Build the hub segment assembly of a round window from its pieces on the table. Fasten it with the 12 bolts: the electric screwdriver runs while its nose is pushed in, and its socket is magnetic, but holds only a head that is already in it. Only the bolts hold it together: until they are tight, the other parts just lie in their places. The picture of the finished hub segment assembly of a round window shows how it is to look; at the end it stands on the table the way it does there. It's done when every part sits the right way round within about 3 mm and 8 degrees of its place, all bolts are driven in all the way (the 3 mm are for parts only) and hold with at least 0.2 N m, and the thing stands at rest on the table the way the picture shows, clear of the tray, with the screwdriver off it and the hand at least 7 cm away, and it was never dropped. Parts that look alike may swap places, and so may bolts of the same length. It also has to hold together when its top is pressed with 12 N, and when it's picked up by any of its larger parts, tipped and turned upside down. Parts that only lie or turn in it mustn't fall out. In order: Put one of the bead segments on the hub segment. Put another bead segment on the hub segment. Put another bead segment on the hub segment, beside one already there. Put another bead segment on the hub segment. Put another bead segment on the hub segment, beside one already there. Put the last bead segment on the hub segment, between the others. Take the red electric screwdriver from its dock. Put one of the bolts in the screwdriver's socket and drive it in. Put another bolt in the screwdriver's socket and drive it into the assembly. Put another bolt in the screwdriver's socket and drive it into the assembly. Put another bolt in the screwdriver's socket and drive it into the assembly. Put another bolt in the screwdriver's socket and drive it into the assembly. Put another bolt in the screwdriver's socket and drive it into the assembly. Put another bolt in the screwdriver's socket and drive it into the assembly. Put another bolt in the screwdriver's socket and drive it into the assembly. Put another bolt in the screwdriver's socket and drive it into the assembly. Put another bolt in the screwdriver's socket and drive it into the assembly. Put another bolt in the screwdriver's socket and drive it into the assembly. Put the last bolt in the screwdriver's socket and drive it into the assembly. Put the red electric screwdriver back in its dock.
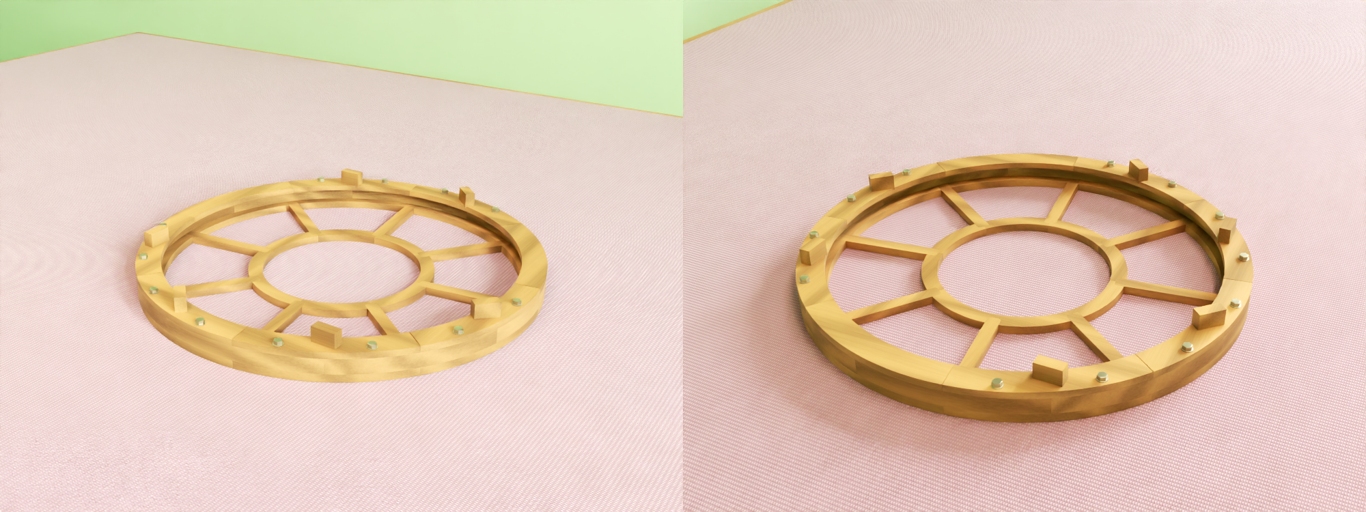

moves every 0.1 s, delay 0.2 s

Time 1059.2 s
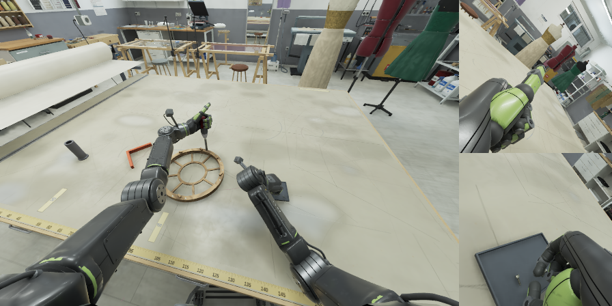C545 R536642336507600504589492545000t517534604i519554605m507543570r490540562l479540556e550625263 L483596399600504494494504400000t565405579i523467564m505470563r489471564l472456575e439593303 E500545

Rm500500502r500500502l500500502
hold
hold
hold
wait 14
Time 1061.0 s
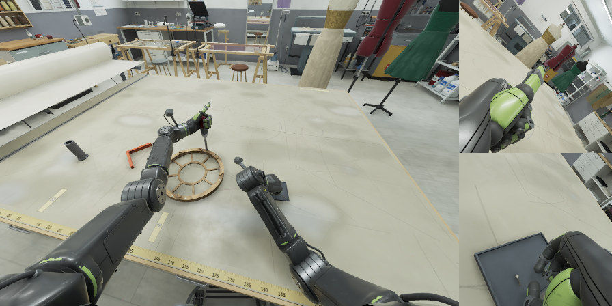C545 R536642336507600504589492545004t517533606i518561608m507543574r490540566l479539560e550625263 L483596399600504494494504400000t565405579i523467564m505470563r489471564l472456575e439593303 E500545

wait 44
R499502501500501500500
R498507503500504500500
R497511504500506500500
R497511503500506500500
R498508502500504500500
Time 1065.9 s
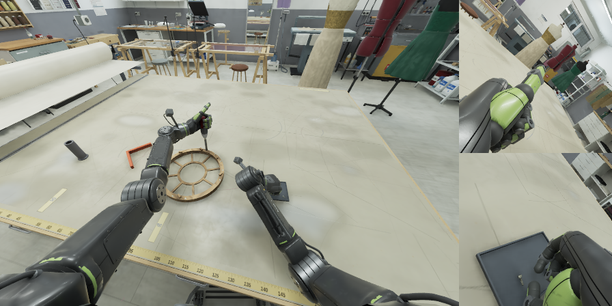C545 R536645337507600504591492541004t517533606i518561608m507543574r490540566l479539560e547625264 L483596399600504494494504400000t565405579i523467564m505470563r489471564l472456575e439593303 E500545

R499504500
R499502499
R500502499
R500502500
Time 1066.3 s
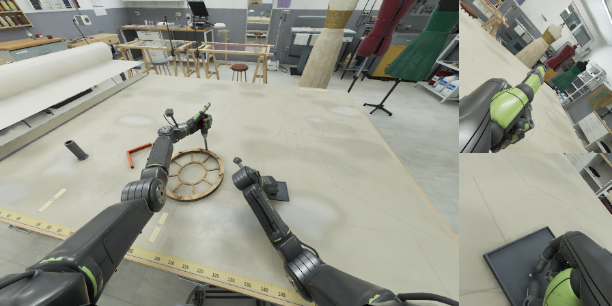C545 R535648338507600503593492537004t517533606i518561608m507543574r490540566l479539560e546625264 L483596399600504494494504400000t565405579i523467564m505470563r489471564l472456575e439593303 E500545

R500502500
R500502499
R501503499
hold
